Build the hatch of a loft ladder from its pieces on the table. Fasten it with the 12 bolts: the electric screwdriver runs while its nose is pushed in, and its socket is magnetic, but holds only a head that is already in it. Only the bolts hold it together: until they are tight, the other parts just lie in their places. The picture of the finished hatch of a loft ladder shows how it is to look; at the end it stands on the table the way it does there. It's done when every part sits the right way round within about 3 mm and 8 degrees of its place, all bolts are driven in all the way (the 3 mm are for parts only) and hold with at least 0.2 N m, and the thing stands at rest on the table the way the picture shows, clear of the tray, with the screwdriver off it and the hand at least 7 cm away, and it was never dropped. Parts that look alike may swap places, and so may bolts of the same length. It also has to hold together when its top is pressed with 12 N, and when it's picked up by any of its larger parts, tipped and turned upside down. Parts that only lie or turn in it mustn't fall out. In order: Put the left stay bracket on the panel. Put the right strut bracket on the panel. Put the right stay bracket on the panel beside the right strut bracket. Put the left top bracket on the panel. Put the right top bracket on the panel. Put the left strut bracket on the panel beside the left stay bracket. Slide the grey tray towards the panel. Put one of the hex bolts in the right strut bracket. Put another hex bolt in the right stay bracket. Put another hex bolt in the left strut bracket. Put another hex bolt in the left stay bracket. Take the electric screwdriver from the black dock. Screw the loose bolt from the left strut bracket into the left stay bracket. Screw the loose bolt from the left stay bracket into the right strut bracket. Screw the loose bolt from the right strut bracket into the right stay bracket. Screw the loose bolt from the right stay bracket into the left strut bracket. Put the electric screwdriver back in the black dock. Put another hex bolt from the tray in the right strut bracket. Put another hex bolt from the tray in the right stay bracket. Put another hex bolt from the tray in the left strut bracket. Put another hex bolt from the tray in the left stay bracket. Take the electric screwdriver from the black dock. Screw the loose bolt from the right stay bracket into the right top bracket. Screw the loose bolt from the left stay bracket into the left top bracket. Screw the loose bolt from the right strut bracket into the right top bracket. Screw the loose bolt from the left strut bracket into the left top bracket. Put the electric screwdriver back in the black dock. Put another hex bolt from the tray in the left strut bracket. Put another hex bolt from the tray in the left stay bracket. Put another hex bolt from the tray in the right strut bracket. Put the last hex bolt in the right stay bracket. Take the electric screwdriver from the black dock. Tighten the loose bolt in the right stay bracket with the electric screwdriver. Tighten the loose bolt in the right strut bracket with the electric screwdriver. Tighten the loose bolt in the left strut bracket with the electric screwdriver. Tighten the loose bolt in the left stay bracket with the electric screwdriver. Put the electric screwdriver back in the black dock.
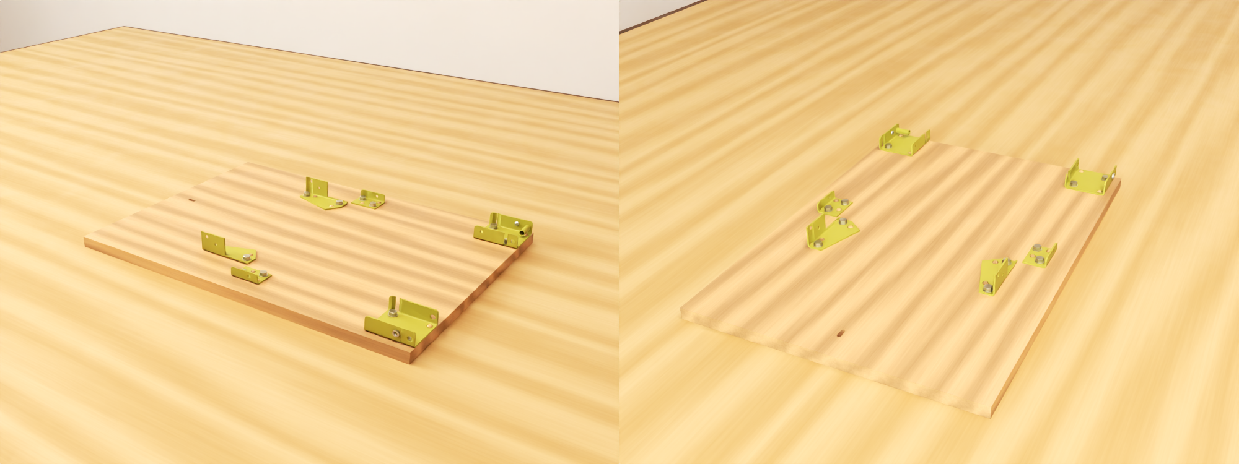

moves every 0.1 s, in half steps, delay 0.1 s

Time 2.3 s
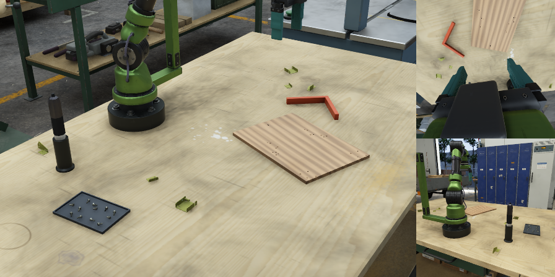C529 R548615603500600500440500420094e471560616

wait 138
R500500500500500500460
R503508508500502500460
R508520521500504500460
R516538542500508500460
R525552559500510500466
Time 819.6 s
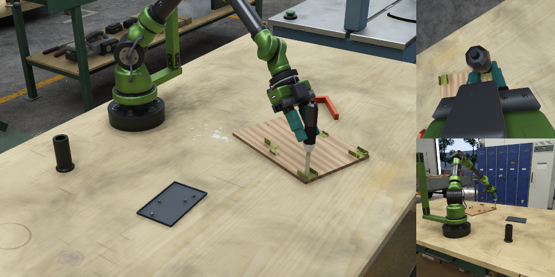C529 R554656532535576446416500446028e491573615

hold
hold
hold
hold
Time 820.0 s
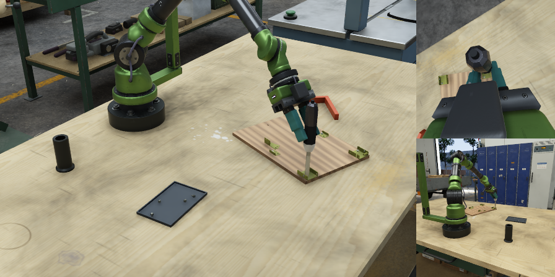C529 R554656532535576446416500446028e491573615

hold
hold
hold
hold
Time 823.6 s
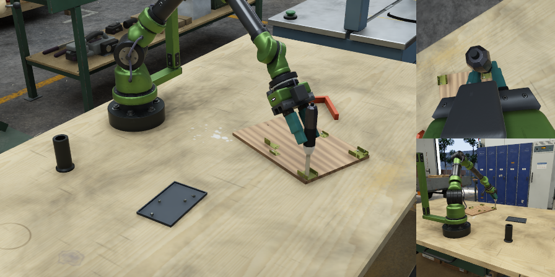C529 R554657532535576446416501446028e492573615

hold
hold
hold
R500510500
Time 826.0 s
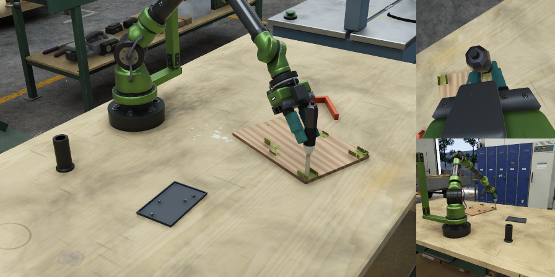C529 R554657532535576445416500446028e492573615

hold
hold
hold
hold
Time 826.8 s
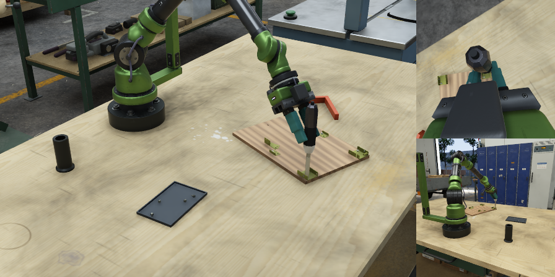C529 R554657532535576445416500446028e492573615

hold
hold
hold
hold
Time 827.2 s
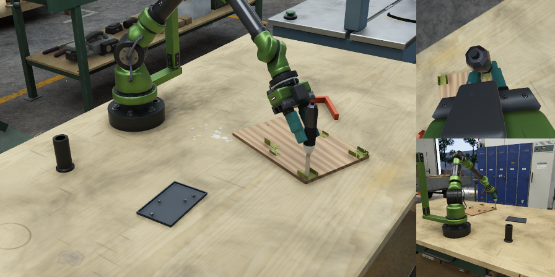C529 R554657532535576445416500446028e492573615

hold
hold
hold
hold
hold
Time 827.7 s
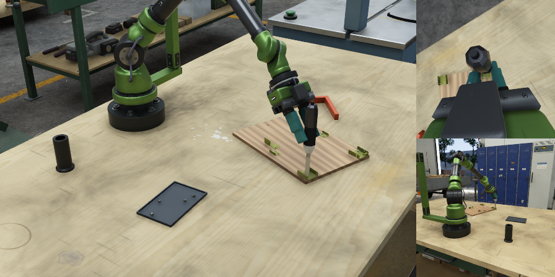C529 R554657532535576445416500446028e492573615

hold
hold
hold
hold
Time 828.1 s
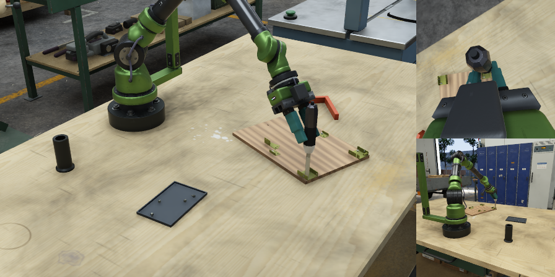C529 R554657532535576445416500446028e492573615

hold
hold
hold
hold
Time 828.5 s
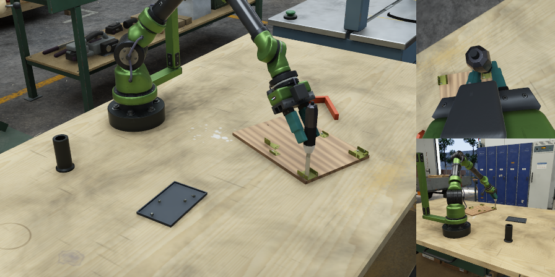C529 R554657532535576445416500446028e492573615

hold
hold
hold
hold
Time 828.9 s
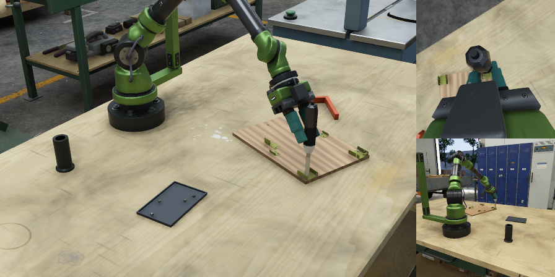C529 R554657532535576445416500446028e492573615

hold
hold
hold
hold
hold
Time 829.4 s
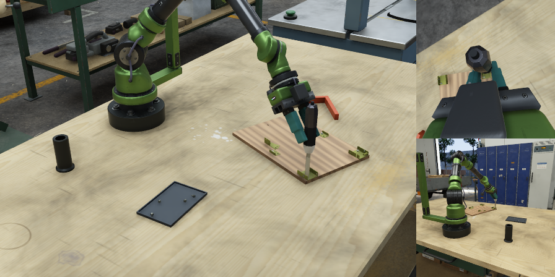C529 R554657532535576445416500446028e492573615

hold
hold
hold
hold
hold
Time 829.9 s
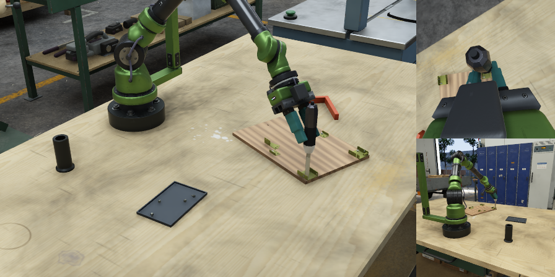C529 R554657532535576445416500446028e492573615

hold
hold
hold
hold
hold
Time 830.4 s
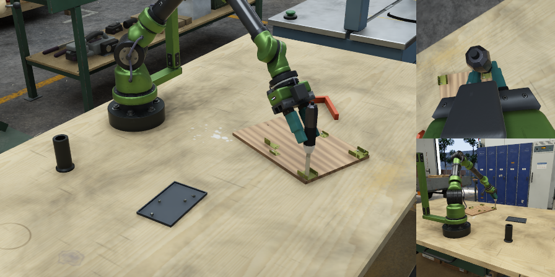C529 R554657532535576445416500446028e492573615

hold
hold
hold
hold
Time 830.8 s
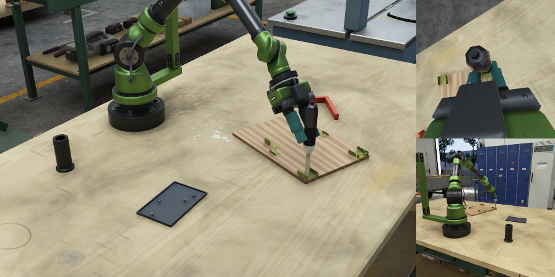C529 R554657532535576445416500446028e492573615

hold
hold
hold
hold
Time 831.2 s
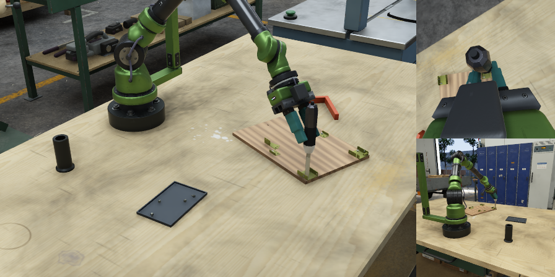C529 R554657532535576445416500446028e492573615

hold
hold
hold
hold
hold
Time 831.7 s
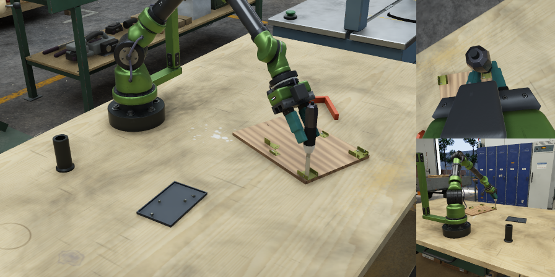C529 R554657532535576445416500446028e492573615

hold
hold
hold
hold
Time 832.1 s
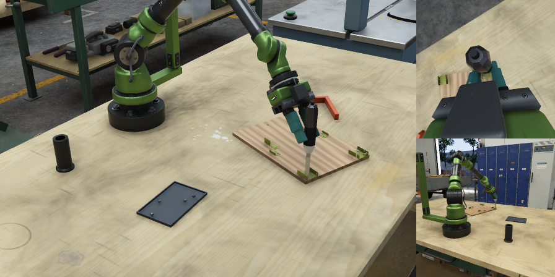C529 R554657532535576445416500446028e492573615

hold
hold
hold
hold
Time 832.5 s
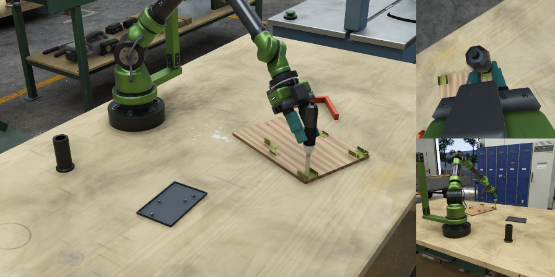C529 R554657532535576445416500446028e492573615

hold
hold
hold
hold
hold
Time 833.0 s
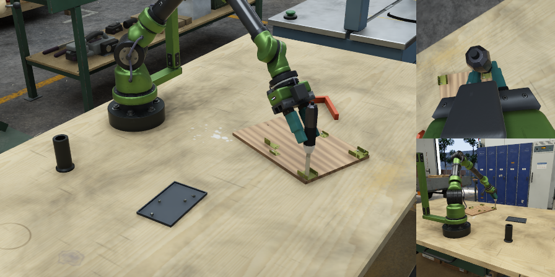C529 R554657532535576445416500446028e492573615

hold
hold
hold
hold
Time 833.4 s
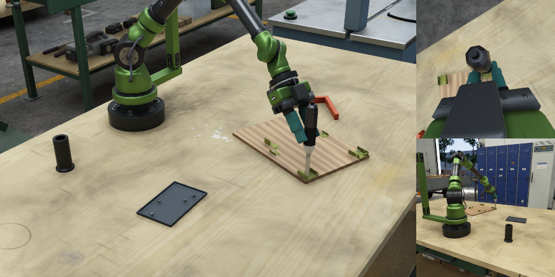C529 R554657532535576445416500446028e492573615

hold
hold
hold
hold
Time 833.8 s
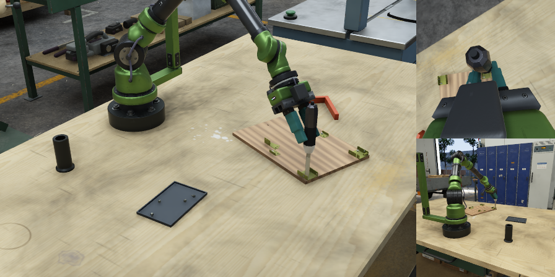C529 R554657532535576445416500446028e492573615

hold
hold
hold
hold
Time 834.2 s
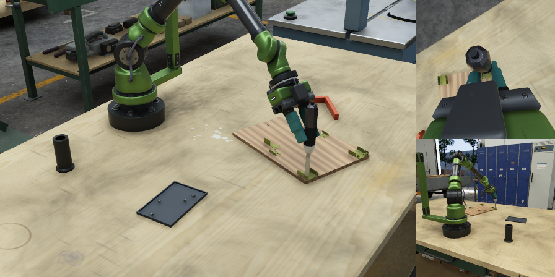C529 R554657532535576445416500446028e492573615

hold
hold
hold
hold
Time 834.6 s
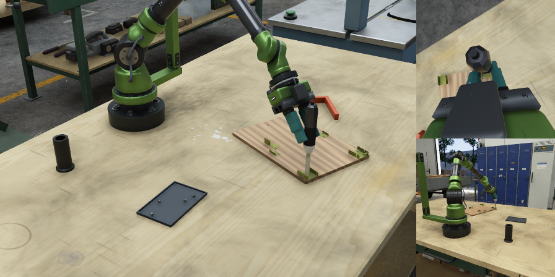C529 R554657532535576445416500446028e492573615

hold
hold
hold
hold
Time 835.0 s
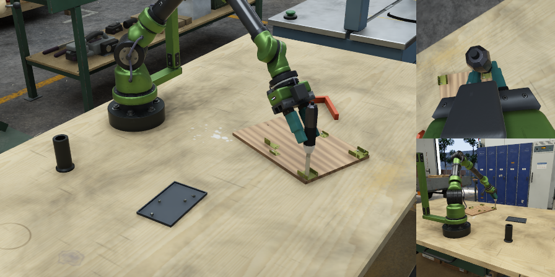C529 R554657532535576445416500446028e492573615

hold
hold
hold
hold
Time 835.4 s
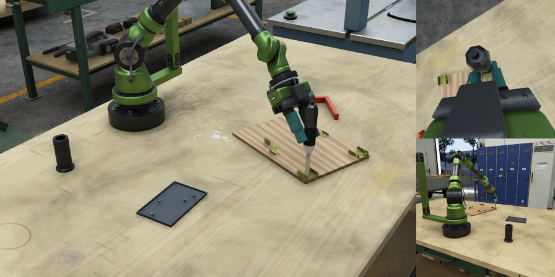C529 R554657532535576445416500446028e492573615

hold
hold
hold
hold
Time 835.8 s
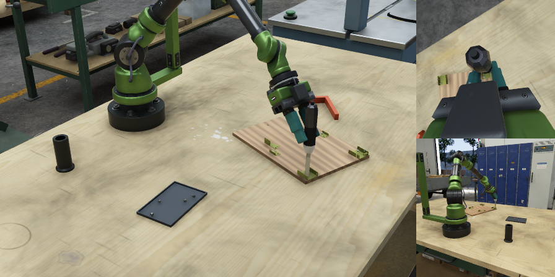C529 R554657532535576445416500446028e492573615

hold
hold
hold
hold
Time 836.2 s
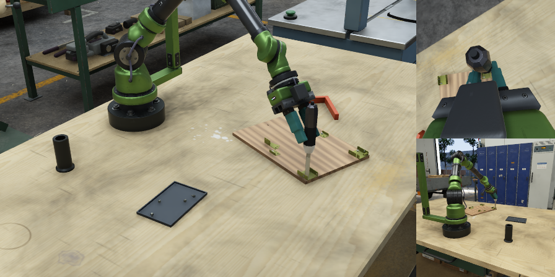C529 R554657532535576445416500446028e492573615

hold
hold
hold
hold
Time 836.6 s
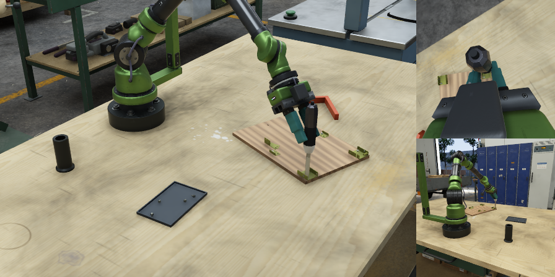C529 R554657532535576445416500446028e492573615

R501502501499500501500
R506502505496500507500
R512504508492500514500
R519506512488500522500
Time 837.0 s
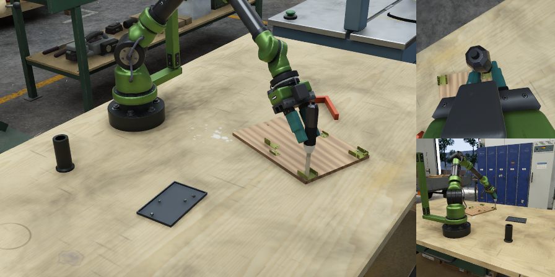C529 R554657532534576444416498446028e493574617

R522506515485500527500
R523508516484500526500
R520508516484498526500
R522508515484498526500
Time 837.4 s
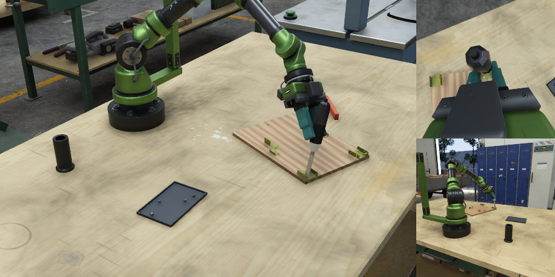C529 R559657535520574436418477448028e502584628

R519510512487500523500
R512506508492500514500
R506502505497500506500
R503498503
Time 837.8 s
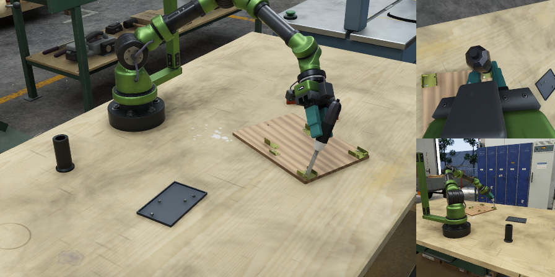C529 R563659538509569428424459451028e508594634

R501494501
R501488501
R500484500504500496500
R498480496504500490500
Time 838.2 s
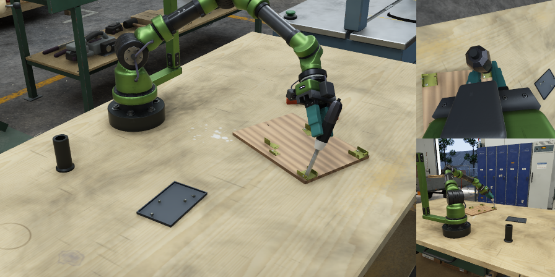C529 R563658538508570429424458451028e508594634

R497478497507500487500
R497482509505504489500
R502488524505510489500
R507490548507520484500
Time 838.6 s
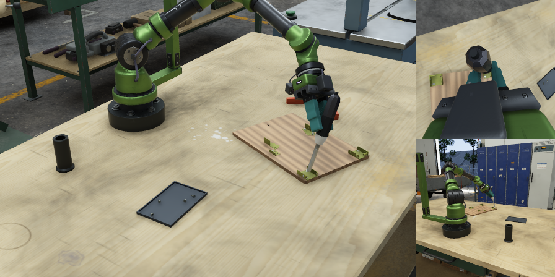C529 R562654538513572432420467450028e505589632

R508488565508526480500e490498540
R508490576511530477500e481488537
R505490579512532476500e475480529
R503494582515530475500e472474524
